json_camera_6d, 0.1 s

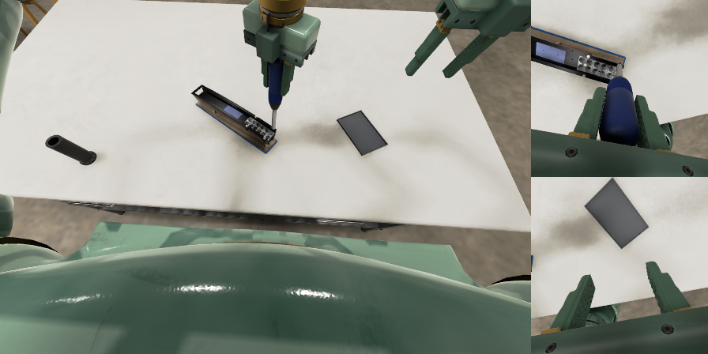R 308 -201 325, -1 36 93, 100 6 -2, 60. L 23 -194 369, 0 36 93, 83 52 -20, 32. Base. Camera 489, 0 -36 -93
{"right": {"position": [0.308, -0.201, 0.325], "rotation": [0.064, -0.931, 0.361, 0.998, 0.062, -0.017], "gripper": 0.060}, "left": {"position": [0.023, -0.194, 0.369], "rotation": [0.558, -0.776, 0.295, 0.830, 0.521, -0.200], "gripper": 0.032}, "base": [0.000, 0.000, 0.000]}

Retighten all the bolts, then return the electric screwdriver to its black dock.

{"right": {"position": [0.308, -0.201, 0.326], "rotation": [0.064, -0.930, 0.361, 0.998, 0.062, -0.017], "gripper": 0.060}, "left": {"position": [0.023, -0.192, 0.375], "rotation": [0.557, -0.775, 0.299, 0.830, 0.520, -0.200], "gripper": 0.000}, "base": [0.000, 0.000, 0.000]}
